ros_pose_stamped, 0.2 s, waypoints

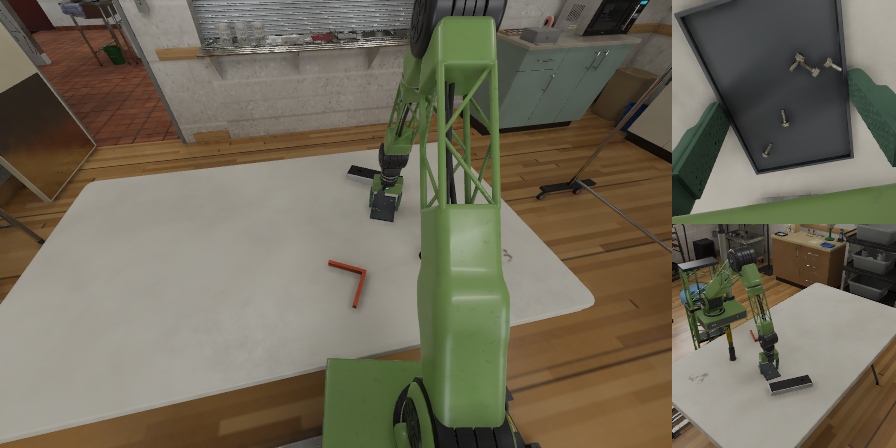R 790 25 13, -1 0 -100, 19 98 0, 96. Base. Head 2 48. Camera 20 197 746, 67 2 -74, 3 -100 0
pose: {position: {x: 0.7895, y: 0.0245, z: 0.0130}, orientation: {x: -0.096, y: -0.995, z: 0.001, w: 0.003}}
gripper: {position: 0.0958}
base: {forward: 0.0000, left: 0.0000, turn_left: 0.000}
head: {pan: 0.034, tilt: 0.836}

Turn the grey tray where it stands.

pose: {position: {x: 0.7887, y: 0.0236, z: 0.0257}, orientation: {x: -0.150, y: -0.989, z: 0.001, w: 0.000}}
gripper: {position: 0.0859}
